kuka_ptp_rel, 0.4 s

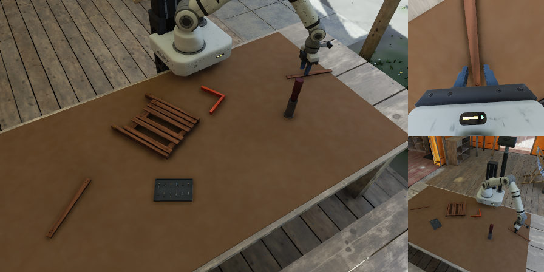R joints -50 51 91 1 38 -20, 444 454 799, -1 0 -100, 93 -36 -1, 36. Torso joints 495. Base. Camera 1200 -693 1849, -51 35 -78, 56 83 1

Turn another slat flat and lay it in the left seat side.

PTP_REL {A1 0.02, A2 0.30, A3 -0.15, A4 0.02, A5 -0.13, A6 -0.04}
GRIP(31.2)
